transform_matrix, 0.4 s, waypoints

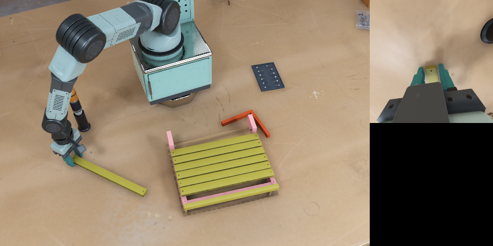R 197 -442 16, 1 1 -100, -67 74 0, 38. Camera 1105 -281 1219, -60 17 -78, 33 94 -5
matrix: -0.742 -0.670 0.005 0.197 -0.670 0.742 0.009 -0.442 -0.010 0.003 -1.000 0.016; gripper: 0.038

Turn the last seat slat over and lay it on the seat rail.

matrix: -0.742 -0.670 0.006 0.208 -0.670 0.742 0.009 -0.436 -0.010 0.003 -1.000 0.049; gripper: 0.036
